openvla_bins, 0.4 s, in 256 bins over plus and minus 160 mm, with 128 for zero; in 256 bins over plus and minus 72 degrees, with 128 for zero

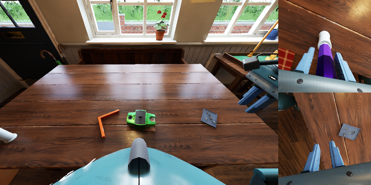R 350 42 299, 0 73 68, 6 -68 73, 22. L -685 124 382, 1 72 69, 98 -13 13, 46. Base. Head 0 43. Camera 518, 0 -73 -68

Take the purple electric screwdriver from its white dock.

128 128 128 128 128 128 50 128 128 128 128 128 128 3 128 128 128 128 128
